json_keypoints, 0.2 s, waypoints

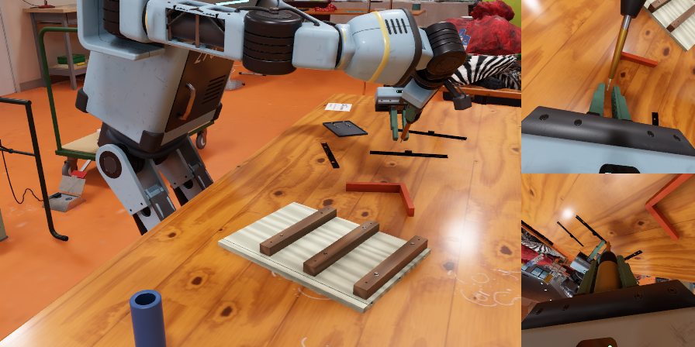R 591 5 192, -25 66 -71, -40 -74 -54, 32. L 547 118 95, 23 -61 -76, -94 -35 0, 14. Base. Camera 729 -1104 471, -39 84 -37, 91 41 -2
{"right": {"points": [620.9, -74.1, 277.1, 601.7, 24.0, 205.8, 581.1, -14.4, 177.5]}, "left": {"points": [520.4, 191.1, 186.1, 531.6, 112.5, 94.6, 563.1, 124.3, 94.5]}, "base": [0.0, 0.0, 0.000]}

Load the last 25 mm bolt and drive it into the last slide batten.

{"right": {"points": [615.2, -89.8, 289.8, 590.1, -6.9, 206.3, 582.9, -22.2, 195.6]}, "left": {"points": [509.3, 211.1, 200.8, 519.2, 136.4, 105.9, 550.7, 148.2, 105.9]}, "base": [0.1, -0.2, 0.000]}
